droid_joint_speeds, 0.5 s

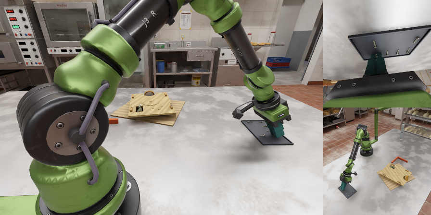R joints 47 46 -19 94 -13 16 35, 233 -519 21, 2 -53 -85, 100 4 0, 6. Camera -174 -122 314, 90 -2 -43, -3 -100 -1

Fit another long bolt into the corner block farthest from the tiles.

[0.08, -0.17, 0.15, -0.02, 0.04, 0.18, -0.10, 0.94]
